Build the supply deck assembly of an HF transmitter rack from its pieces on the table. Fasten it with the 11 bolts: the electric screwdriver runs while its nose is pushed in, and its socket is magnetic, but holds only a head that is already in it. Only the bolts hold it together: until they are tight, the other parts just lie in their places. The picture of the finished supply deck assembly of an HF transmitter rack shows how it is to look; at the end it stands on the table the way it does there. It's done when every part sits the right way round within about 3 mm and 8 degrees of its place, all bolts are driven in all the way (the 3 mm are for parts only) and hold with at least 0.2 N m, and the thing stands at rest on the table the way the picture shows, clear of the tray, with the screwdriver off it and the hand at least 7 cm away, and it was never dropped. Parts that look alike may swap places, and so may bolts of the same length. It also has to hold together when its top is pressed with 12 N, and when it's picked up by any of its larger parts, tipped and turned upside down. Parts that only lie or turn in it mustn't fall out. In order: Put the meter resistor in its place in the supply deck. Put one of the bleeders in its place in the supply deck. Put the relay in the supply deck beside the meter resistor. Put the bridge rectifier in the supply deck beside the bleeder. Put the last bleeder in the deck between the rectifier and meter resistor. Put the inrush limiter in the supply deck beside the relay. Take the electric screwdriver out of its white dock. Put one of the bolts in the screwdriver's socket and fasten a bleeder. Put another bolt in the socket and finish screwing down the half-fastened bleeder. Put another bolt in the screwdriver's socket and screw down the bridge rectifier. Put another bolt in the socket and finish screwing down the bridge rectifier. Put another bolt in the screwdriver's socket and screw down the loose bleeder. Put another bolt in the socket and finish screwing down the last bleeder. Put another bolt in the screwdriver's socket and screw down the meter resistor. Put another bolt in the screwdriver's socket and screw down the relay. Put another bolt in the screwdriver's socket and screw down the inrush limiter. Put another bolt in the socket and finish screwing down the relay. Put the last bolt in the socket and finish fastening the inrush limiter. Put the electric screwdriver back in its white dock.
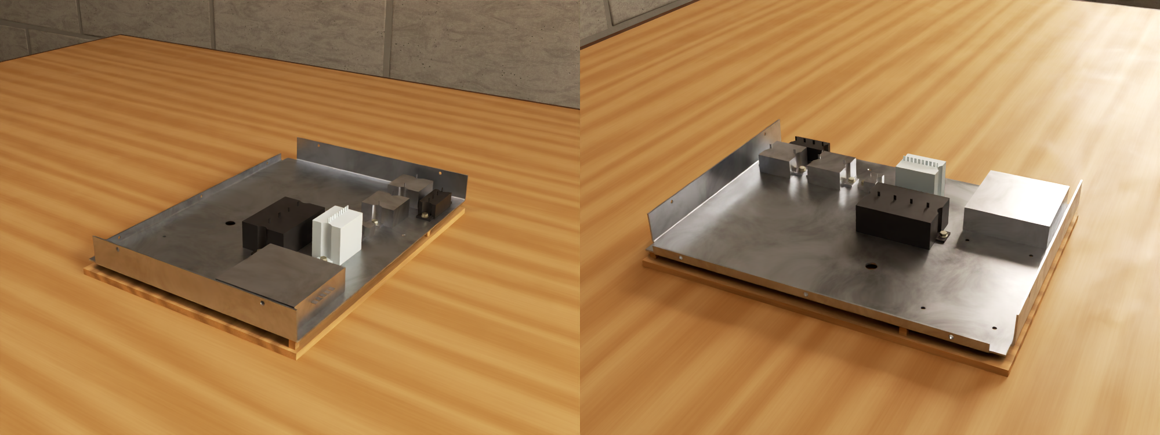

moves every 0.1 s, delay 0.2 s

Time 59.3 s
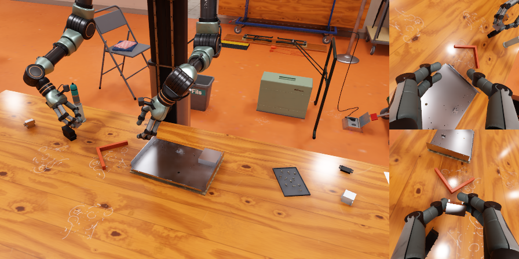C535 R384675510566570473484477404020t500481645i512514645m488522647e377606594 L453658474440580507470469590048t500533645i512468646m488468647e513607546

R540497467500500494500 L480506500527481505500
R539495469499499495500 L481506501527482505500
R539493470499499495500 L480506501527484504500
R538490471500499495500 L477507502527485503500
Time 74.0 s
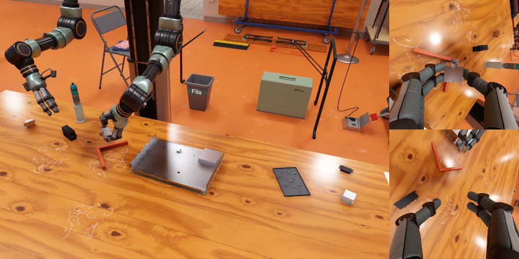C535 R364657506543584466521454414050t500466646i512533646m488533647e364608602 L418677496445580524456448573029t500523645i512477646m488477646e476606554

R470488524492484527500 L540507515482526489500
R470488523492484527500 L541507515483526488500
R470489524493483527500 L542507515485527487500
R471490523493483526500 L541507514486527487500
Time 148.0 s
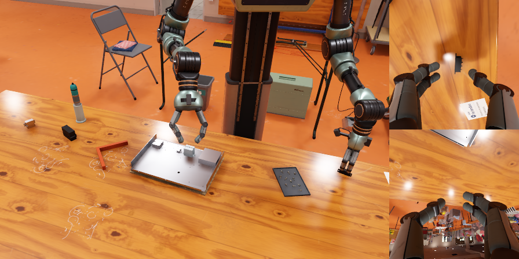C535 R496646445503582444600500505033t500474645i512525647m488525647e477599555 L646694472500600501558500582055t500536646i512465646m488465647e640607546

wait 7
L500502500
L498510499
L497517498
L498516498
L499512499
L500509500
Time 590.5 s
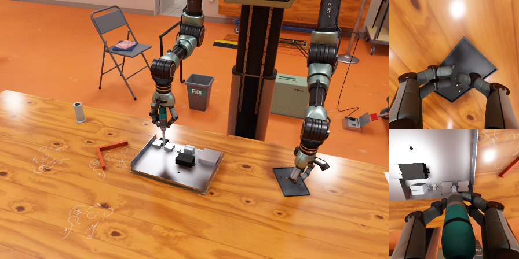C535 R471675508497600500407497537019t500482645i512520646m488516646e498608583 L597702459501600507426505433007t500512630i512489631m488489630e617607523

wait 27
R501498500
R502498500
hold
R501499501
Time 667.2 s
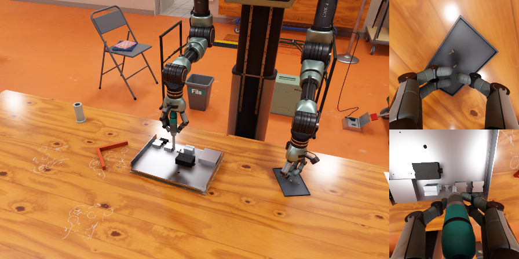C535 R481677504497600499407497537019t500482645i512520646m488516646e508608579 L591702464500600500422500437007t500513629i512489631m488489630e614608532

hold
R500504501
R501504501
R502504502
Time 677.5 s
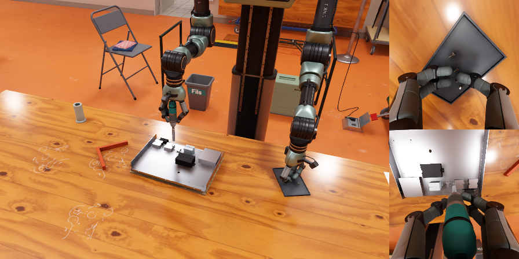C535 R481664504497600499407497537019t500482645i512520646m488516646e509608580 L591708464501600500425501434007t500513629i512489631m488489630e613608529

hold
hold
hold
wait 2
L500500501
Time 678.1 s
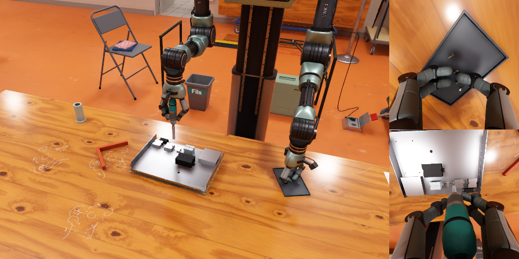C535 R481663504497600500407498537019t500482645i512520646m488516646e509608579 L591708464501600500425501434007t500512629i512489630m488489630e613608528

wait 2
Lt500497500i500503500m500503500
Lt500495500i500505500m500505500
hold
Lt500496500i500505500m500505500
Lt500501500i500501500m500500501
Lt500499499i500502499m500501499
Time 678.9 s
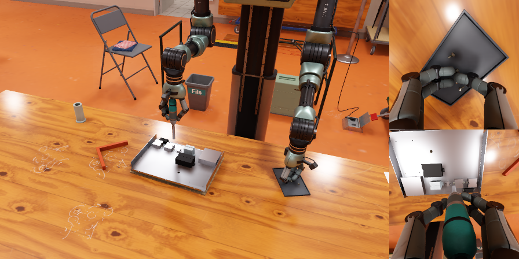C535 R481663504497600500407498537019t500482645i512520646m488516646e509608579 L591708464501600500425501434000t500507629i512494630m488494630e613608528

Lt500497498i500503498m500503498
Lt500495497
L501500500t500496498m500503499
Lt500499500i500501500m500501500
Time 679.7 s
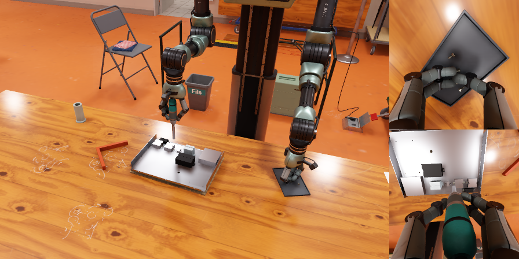C535 R481663504497600500407498537019t500482645i512520646m488516646e509608579 L591708464501600500425501434000t500506628i512496629m488496629e613608528

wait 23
R501498500 L500499501
R503496495499498498500 L500491501
R506492488498495494500 L500480501
R509488480496492490500 L497467499500503501500t500498499
R512485473493490487500 L493458498501507503500
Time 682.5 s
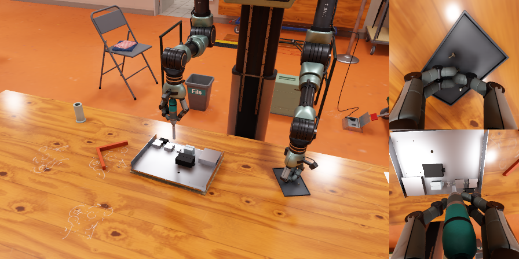C535 R481663503498600499407499536019t500482645i512520646m488516646e509608579 L591707464501600500425501434000t500506628i512496630m488496629e613608529

R514483468492488485500 L483462493502516507500
R516482465491487484500 L473474489502526511500
R517481463490487483500 L466481485501531513500
R518481463489488483500 L465484485501532514500
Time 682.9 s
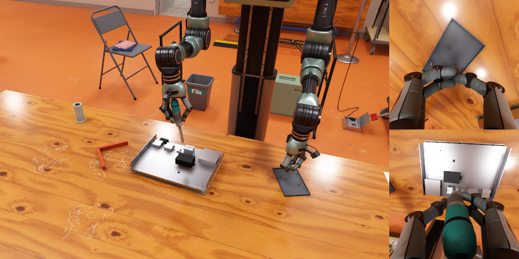C535 R488657490520598491404521519019t500482645i512520646m488516646e501608569 L586691462494600502414496448000t500506628i512496630m488496629e614608531

R518481462488489483500 L464483485499532515500
R517482464488490484500 L466482486497531515500
R518482464487490484500 L466482486495531516500
R519482463487491483500 L465483486494531517500
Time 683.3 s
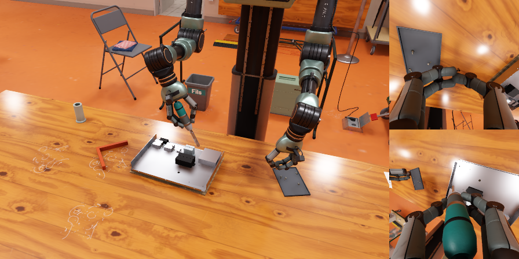C535 R495649473545587482411545497019t500482645i512520646m488516646e494606558 L570684456476597509403477492000t500506628i512496630m488496629e609607522

R520486465487493485500 L465483486492530518500
R521491468488495487500 L467483485491529518500
R521499477492496491500 L468483485489528517500
R520507488 L467482486488527518500
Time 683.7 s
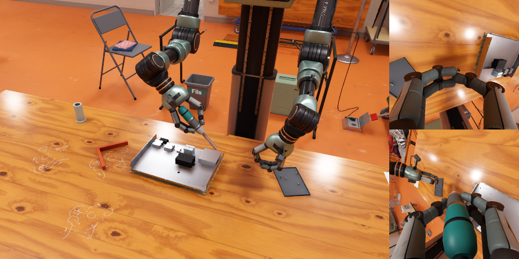C535 R504643457566570474425562477019t500482645i512520646m488516646e492602547 L555677449458590515418456537000t500506628i512496630m488496629e604604512

R515509496 L469484489488524517500
R507504499 L476488491490519513500
R503501500 L483491494492513509500
R502500500 L491494497495507506500
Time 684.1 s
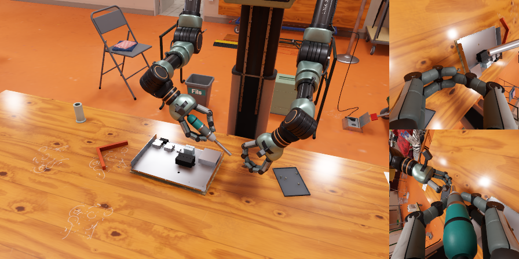C535 R511646452571565473429565472019t500482645i512520646m488516646e495601544 L541671443444580520451448570000t500506628i512496630m488496629e600599502

R501500501 L497498499498503503500
R501500501 L499498500499501501500
R502500501 L500498501499501501500
L499499501499501501500
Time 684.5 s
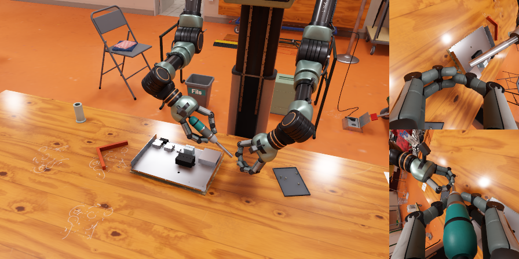C535 R512646451571565472429565472019t500482645i512520646m488516646e495601543 L537669441440577521462449577000t500506628i512496630m488496629e599597500

R502499501
R501500501 L499498501499501501500
R501500501
hold
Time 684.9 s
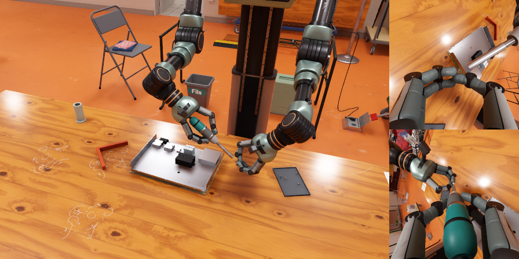C535 R512647451571565472429565472019t500482645i512520646m488516646e496601543 L536669441439577521463450578000t500506628i512496630m488496629e598597500

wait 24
Rt500524489
hold
hold
hold
hold
hold
hold
hold
hold
hold
hold
hold
Rm500484493
hold
hold
hold
hold
hold
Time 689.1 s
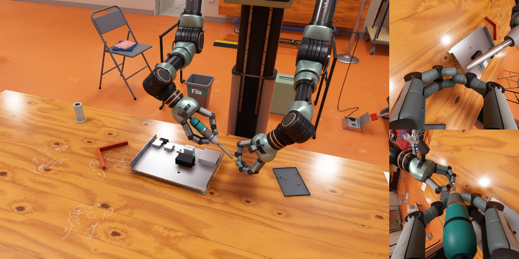C535 R512647451571565472429565472019t500482645i512520646m488516646e496601543 L536669441439576521464450579000t500506628i512496630m488496629e599597500

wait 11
R501498499
R502498497
R504499496
R504500497
R503500498 L501498501
R503499499
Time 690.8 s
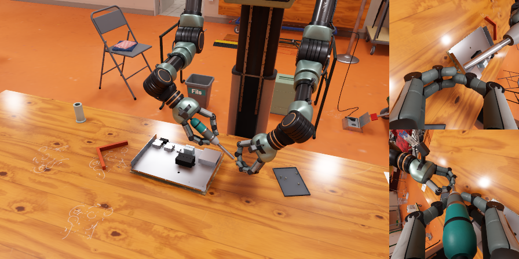C535 R513648450571565473429565472019t500482645i512520646m488516646e496600541 L536669441439576521464450579000t500506628i512496630m488496629e599597500

R502500500498499500500
R502500501497498501500
R501499501494495503500
R501499501489491504500
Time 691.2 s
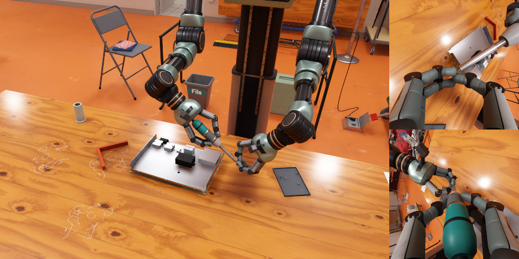C535 R514648449571565472429564470019t500482645i512520646m488516646e496600541 L536669441439576521464450579000t500506628i512496630m488496629e599597500

R500500501485487505500
R499500501482484506500
R499499501479482507500
R500498501479482507500
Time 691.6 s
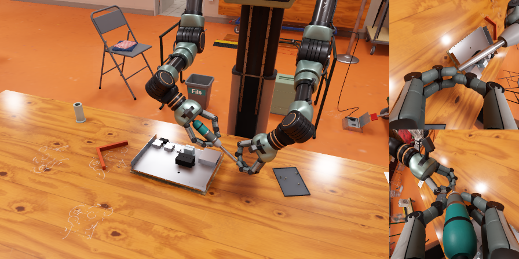C535 R514649449571565472432553449019t500482645i512520646m488516646e496600541 L536669441439576521464450579000t500505628i512496630m488496629e599597500

R500499502479482507500
R499500502479482507500
R499500501480483507500
R499499499480483507500
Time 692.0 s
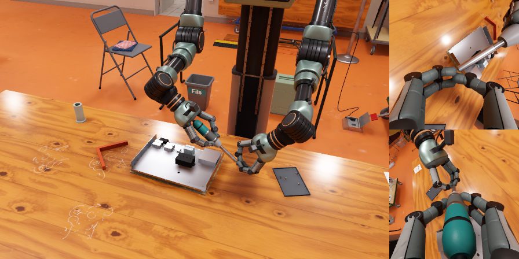C535 R514649449572563471446526420019t500482645i512520646m488516646e496600541 L536669441439576521464450579000t500505628i512496630m488496629e599597500

R499499499479482508500 L500499501
R500499500479482508500
R500499500480482507500
R500499500480482507500
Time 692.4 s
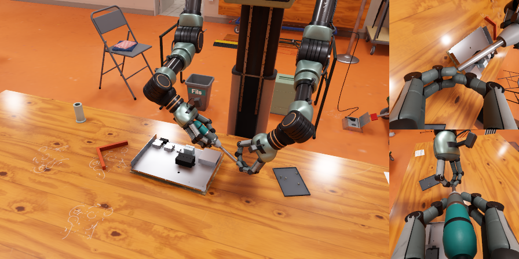C535 R514649448573562471468494405019t500482645i512520646m488516646e495600540 L536669441439576521464450579000t500505628i512496630m488496629e599597500

R500499500480482507500
R501500500479482507500
R501500500480483507500
R501499500482485506500
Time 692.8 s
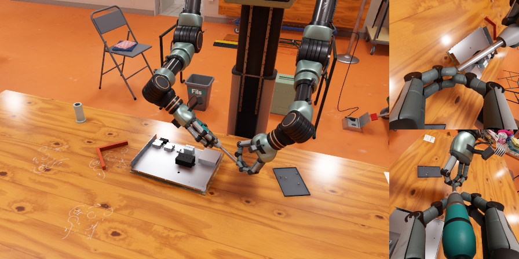C535 R514649447574561472492467406019t500482645i512520646m488516646e494599539 L536669441439576521464450579000t500505628i512496630m488496629e599597500

R501498500485488505500 Li500502499
R501498501490492504500
R501498501494495502500
hold
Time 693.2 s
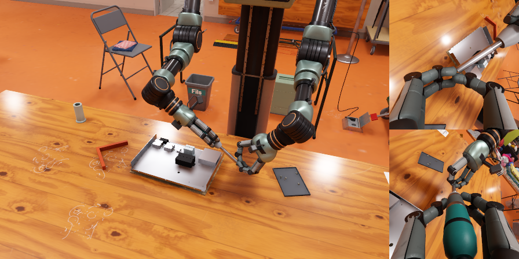C535 R514650447575561473516444418019t500482645i512520646m488516646e494598538 L536669441439576521464450579000t500505628i512496630m488496629e599597500

hold
hold
Lt500498499m500502499
hold
Li500503499
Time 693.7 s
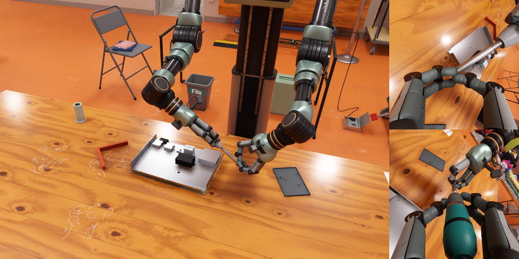C535 R514649447575561473520441422019t500482645i512520646m488516646e494598538 L536669441439576521464450579000t500505628i512496630m488496629e599597500

Li500502499
Lm500501500
Lt500499500i500501500
hold
Lm500501500
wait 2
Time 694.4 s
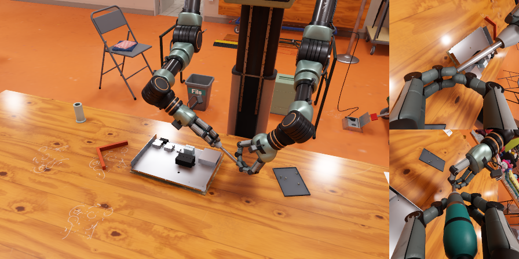C535 R514649447575561473520441422019t500482645i512520646m488516646e494598538 L536669441439576521464450579000t500505629i512496630m488496630e599597500

R500498502503503499500
R500498503516515494500
R499497504530526490500
R498496504536531488500
R498495504536532487500m500485494
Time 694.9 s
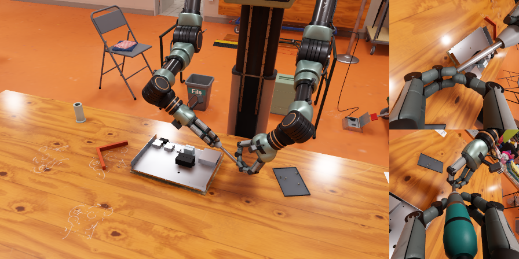C535 R514649448574561473499460408019t500482645i512520646m488516646e494599539 L536669441439576521464450579000t500505629i512496630m488496630e599597500

R497495504537533487500
R497494504537533487500
R498493504537533487500
R499494505536532487500
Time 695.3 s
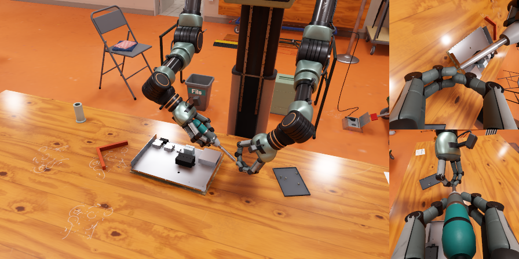C535 R512648449572563471452516414019t500482645i512520646m488516646e495600541 L536669441439576521464450579000t500505629i512496630m488496630e599597500

R499497507537532487500
R500499508533529488500
R500500506520518493500
hold
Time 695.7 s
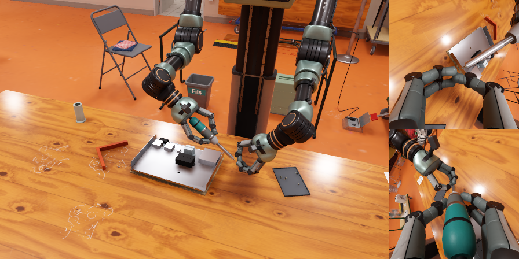C535 R512647451571565472430561463019t500482645i512520646m488516646e495601543 L536669441439576521464450579000t500505629i512496630m488496630e599597500

R501498501
hold
hold
R500498501500500500500
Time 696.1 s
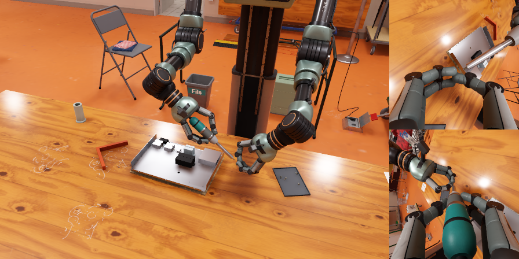C535 R512647451571565472429564471019t500482645i512520646m488516646e495601544 L536669441439576521464450579000t500505629i512496630m488496630e599597500

hold
hold
hold
hold
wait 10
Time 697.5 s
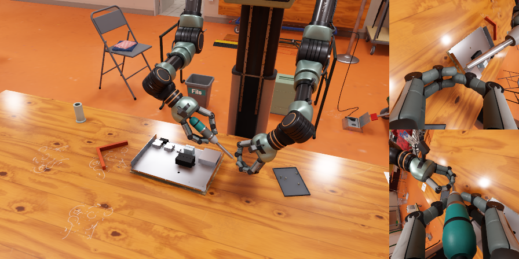C535 R512647451571565472429565471019t500482645i512520646m488516646e495601544 L536669441439576521464450579000t500505629i512496630m488496630e599597500

hold
hold
hold
hold
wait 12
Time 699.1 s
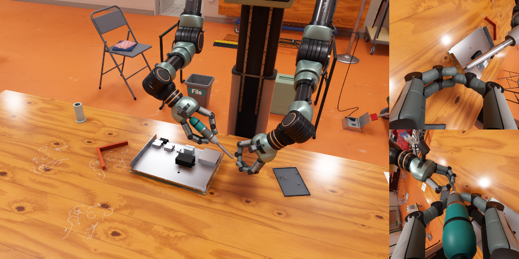C535 R512647451571565472429565471019t500482645i512520646m488516646e495601544 L536669441439576521464450579000t500505629i512496630m488496630e599597500

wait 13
R498500506502501502500 L505502503502497497500t500501500i500499500m500499500
R494502513504502505500 L512505506505491494500t500504500i500496500m500497500
R490505522506503508500 L521509509508485490500t500507500i500493500m500494500
R486507529509504511500 L527513511511480487500i500493500m500494500
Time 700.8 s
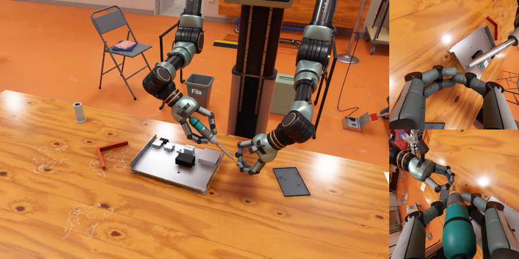C535 R511648453568568473427563474019t500482645i512520646m488516646e496602545 L538670442441578520457449574000t500506629i512495630m488495630e599598501

R484508534511506513500 L532516512512476485500
R483510536511508514500 L534517511512474484500
R482511537511509515500 L534517511510473484500
R481511538511509516500 L535518511509472484500
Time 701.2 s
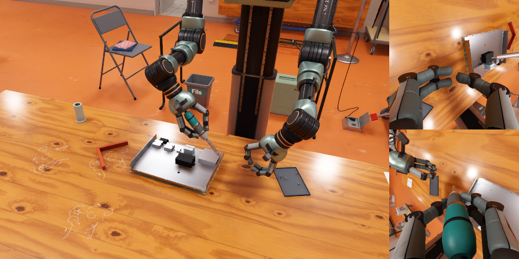C535 R504652467552582478415551490019t500482645i512520646m488516646e499606555 L552677446453587516426451546006t500512629i512489630m488489630e604602509

R482511537511510516500 L535518512509472485500
R482511537510511516500 L535518512508472485500
R482511537510512516500 L534519512506471485500
R482512537509513516500 L535519512504470485500
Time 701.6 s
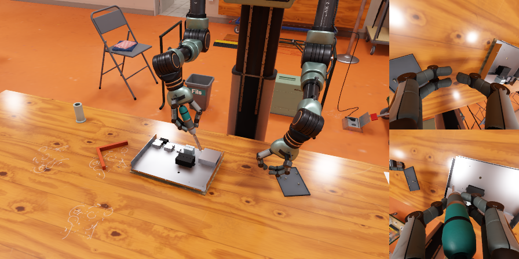C535 R495658483529595486405530510019t500482645i512520646m488516646e504608566 L567685451468594511406467505007t500512629i512488630m488489630e610605516

R481512537509513517500t500525488 L536519513503469486500
R481512537508514517500 L536520513502469486500
R486515529506511513500 L535520513500471487500
R493520517503506508500 L532518511499473488500
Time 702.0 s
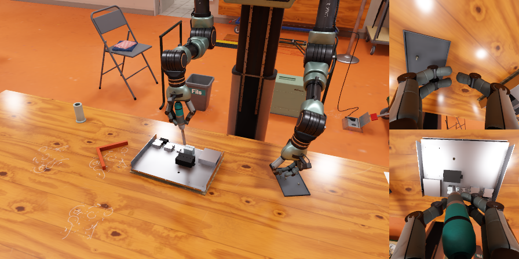C535 R486663499504600496405505531019t500482645i512520646m488516646e511608576 L583694456485599506409488461007t500512629i512488630m488489630e614607523

R497520507502503504500 L526514509499478491500
R499516503 L518510506499484494500
R499511500 L513507505499489495500
R500507501 L508503503499493497500
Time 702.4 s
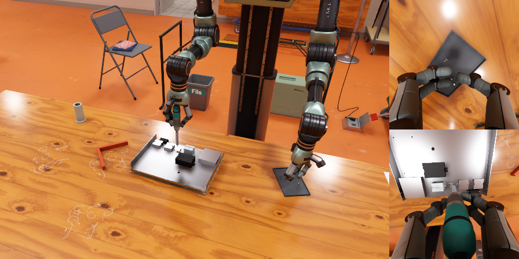C535 R484672503496600500407497537019t500482645i512520646m488516646e513608578 L594701459497600501426499433007t500512629i512488630m488489630e617608527

R500504501 L504501503499496498500
L502500502
L500500501500500500500
hold
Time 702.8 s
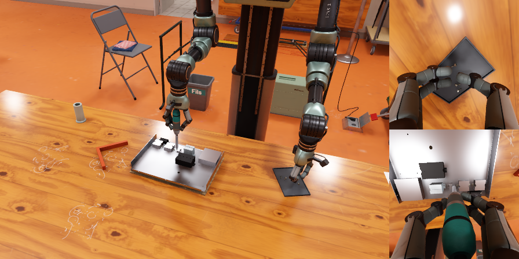C535 R484674503496600500407497537019t500482645i512520646m488516646e512608578 L597702460501600500430500428007t500512629i512488630m488489630e617608528

hold
hold
hold
hold
hold
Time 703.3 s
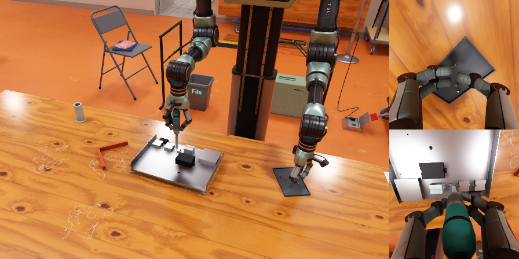C535 R484674503496600499407497537019t500482645i512520646m488516646e512608578 L597702460500600500430500428007t500512629i512488630m488489630e617608528

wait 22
R500499501
R499499501
hold
hold
hold
hold
hold
hold
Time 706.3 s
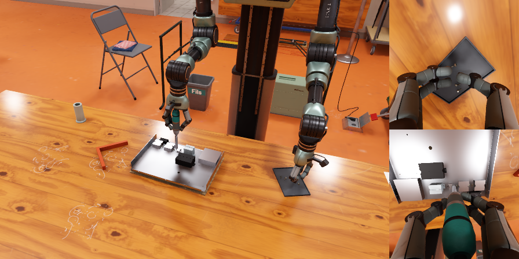C535 R484674503496600499407497537019t500482645i512520646m488516646e512608578 L597702460500600500430500428007t500512629i512488630m488489630e617608528

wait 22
R501499500
hold
R502499500
R501499501
hold
R500500502
